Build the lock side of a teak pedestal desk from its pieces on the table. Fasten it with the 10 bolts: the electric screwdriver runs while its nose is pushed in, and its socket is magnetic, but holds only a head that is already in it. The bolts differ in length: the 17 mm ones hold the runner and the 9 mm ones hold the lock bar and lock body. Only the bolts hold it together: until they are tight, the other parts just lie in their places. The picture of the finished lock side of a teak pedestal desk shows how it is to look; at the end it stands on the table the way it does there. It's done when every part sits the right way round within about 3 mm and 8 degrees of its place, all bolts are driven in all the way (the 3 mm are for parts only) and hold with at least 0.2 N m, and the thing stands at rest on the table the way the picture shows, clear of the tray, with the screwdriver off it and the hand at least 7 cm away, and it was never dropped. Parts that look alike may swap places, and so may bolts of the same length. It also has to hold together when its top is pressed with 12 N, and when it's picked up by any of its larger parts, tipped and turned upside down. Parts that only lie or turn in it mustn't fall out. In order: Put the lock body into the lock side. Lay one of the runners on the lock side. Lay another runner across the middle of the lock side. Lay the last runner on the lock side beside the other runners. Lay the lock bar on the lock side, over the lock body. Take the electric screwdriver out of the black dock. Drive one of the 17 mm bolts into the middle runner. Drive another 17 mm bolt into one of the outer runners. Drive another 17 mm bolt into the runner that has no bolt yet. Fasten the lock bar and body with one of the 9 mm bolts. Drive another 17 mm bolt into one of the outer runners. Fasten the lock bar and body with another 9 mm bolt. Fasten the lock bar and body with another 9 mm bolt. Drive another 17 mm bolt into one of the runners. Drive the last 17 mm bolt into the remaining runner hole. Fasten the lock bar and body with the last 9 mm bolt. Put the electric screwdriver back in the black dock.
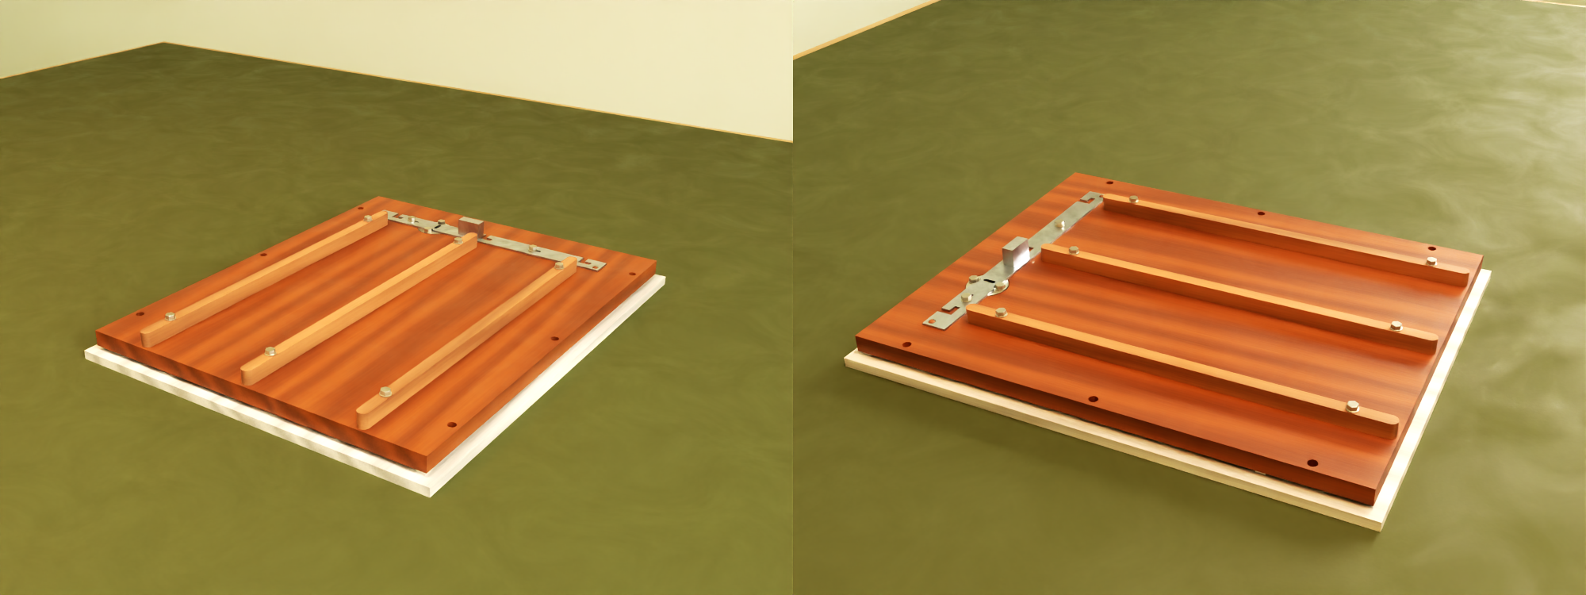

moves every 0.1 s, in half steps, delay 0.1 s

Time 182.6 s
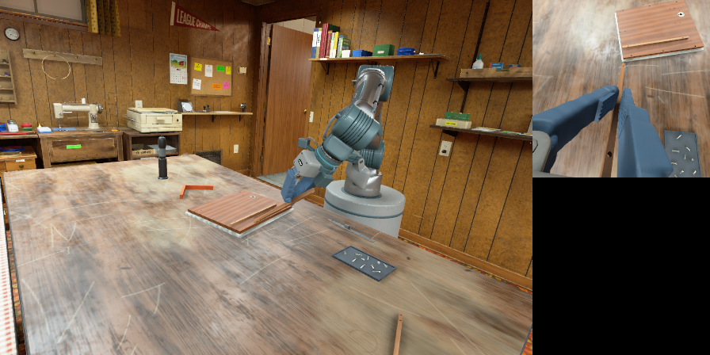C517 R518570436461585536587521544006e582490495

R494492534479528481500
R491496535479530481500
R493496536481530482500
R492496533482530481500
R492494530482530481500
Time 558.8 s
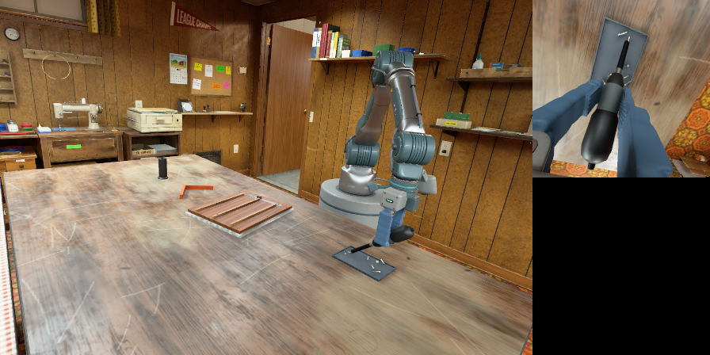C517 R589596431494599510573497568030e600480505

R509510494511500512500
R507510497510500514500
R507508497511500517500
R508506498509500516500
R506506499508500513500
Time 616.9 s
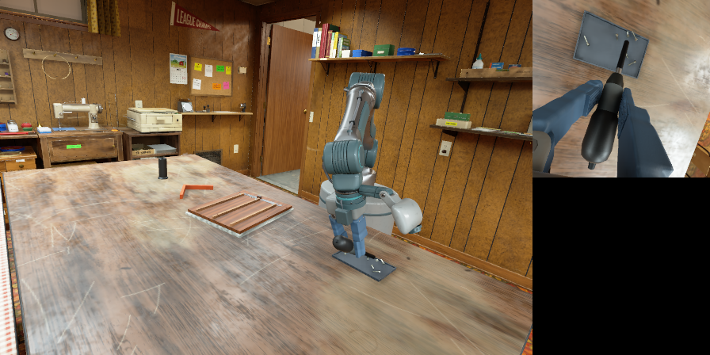C517 R565593416528596504570483431030e578495495

R499444509472464513500
R496452514470458516500
R495460518472456517500
R498468521476456518500
R500478522481458518500
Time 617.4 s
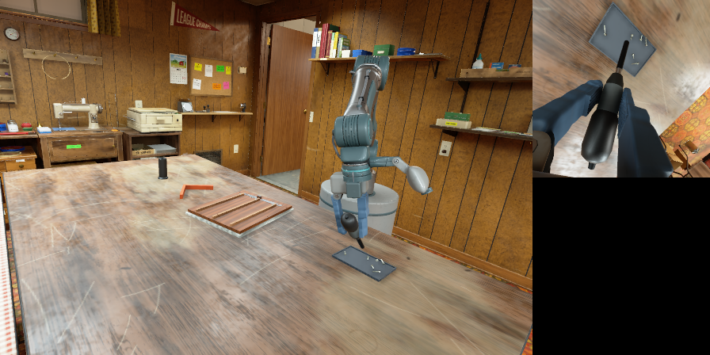C517 R564584419517598490591481463030e584481508

R502488523484462516500
R501498520487466513500
R502508518491470511500
R506516513494476508500
R508522510497480508500
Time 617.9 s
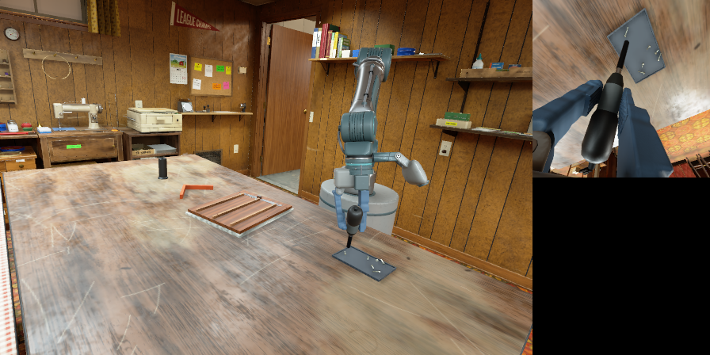C517 R565586424510598483599489494030e587476513

R507520504
R504514505499496502500
hold
R498498503
hold
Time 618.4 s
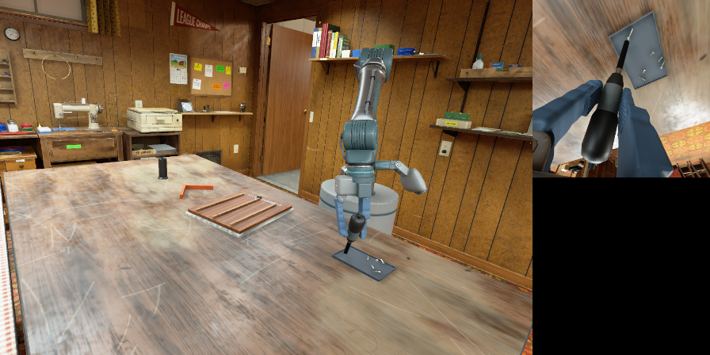C517 R566589424509598483600491498030e587477513

hold
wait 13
R502494504
R503494507
R503496509
R503498509
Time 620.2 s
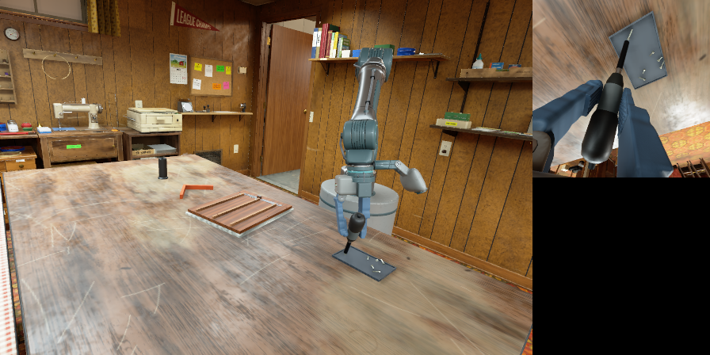C517 R566589425509598483600491498030e587477513

R502500508
R503500507
R501500506
R501500506
R501500506
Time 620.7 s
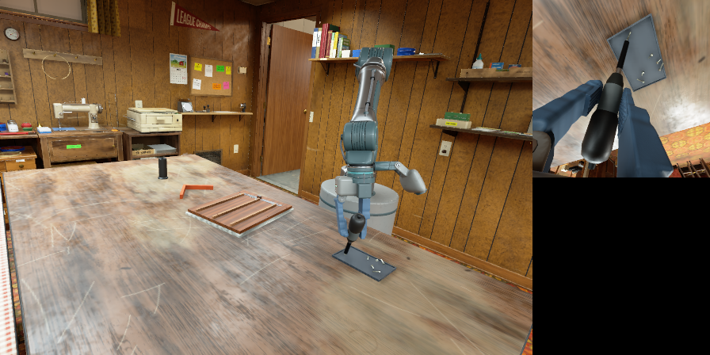C517 R566590426509598483600491498030e588476513

R501500506
hold
R499498504
hold
R501498503
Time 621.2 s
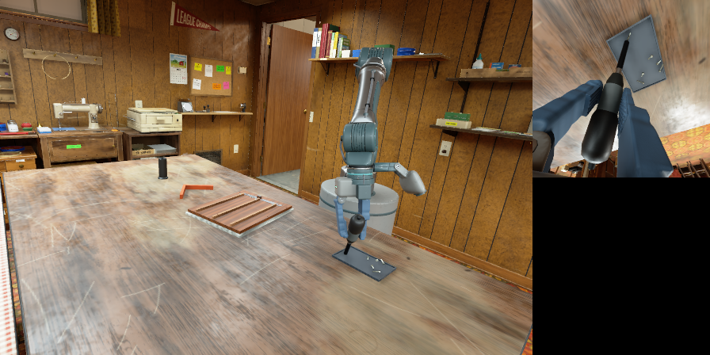C517 R566591426509598483600491498030e588476513

R501498503
R499498504
R501496503
hold
hold
hold
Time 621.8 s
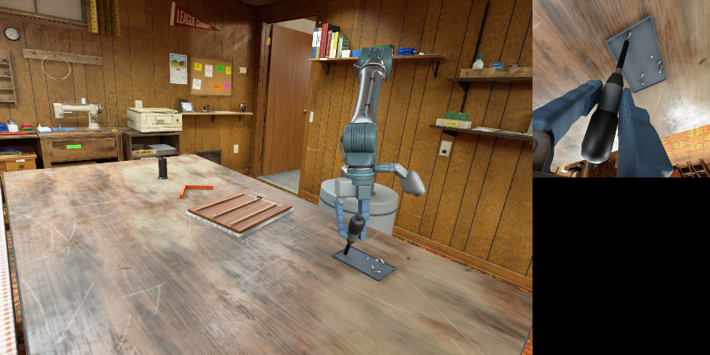C517 R567591426509598483600491498030e588477513

hold
hold
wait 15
R501496503497496501500
R503496502497492501500
R508498503500488500500
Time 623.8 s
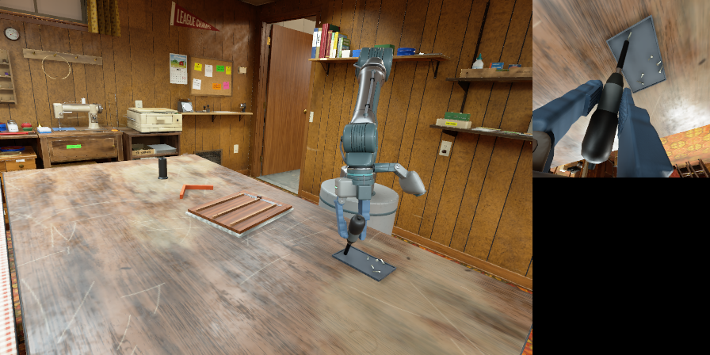C517 R567591426509598483600491500030e588476513

R512498503500482500500
R518498505500476500500
R522496507497472501500
R524496507497468501500
R523496508498468499500
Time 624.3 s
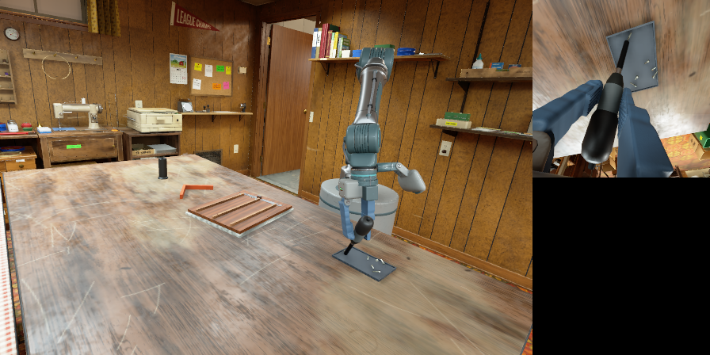C517 R571591427512598485597491522030e589476513

R522498510500468500500
R521498512500468500500
R523496513498466499500
R522496514498466499500
R520496516498466499500
